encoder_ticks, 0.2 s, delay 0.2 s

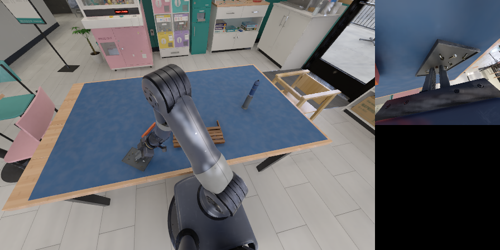R joints -33 47 108 92 39 35, 349 355 19, -6 72 -70, -100 -8 0, 12. Torso joints 430. Base. Camera 13 139 687, 59 -12 -80, -20 -98 0
1675,2587,3282,3098,2491,2444,12,430,0,0,2048

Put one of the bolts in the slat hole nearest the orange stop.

1676,2589,3280,3093,2492,2444,5,430,0,0,2048
